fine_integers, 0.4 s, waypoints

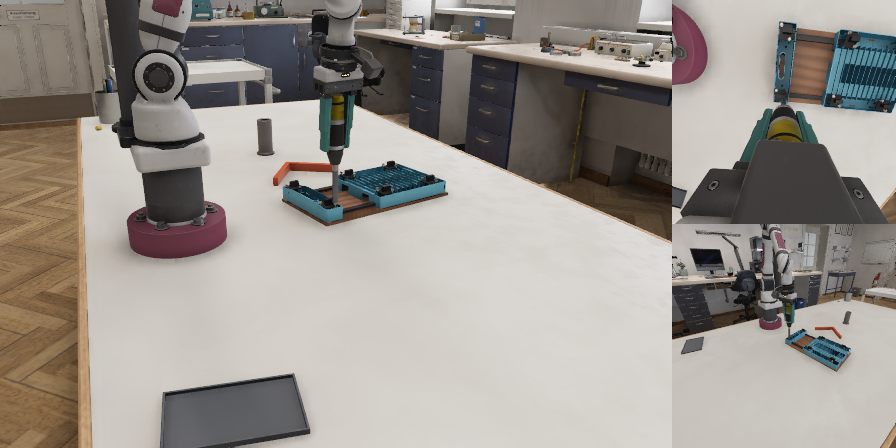R 289 -34 917, -2 11 -99, 98 22 1, 33. Camera -107 -1009 1186, 35 86 -38, 93 -38 0
28923,-3402,91732,-19110,-23871,-1157,3339

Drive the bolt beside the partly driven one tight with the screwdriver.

27806,-3629,91346,-19280,-24157,-1890,84
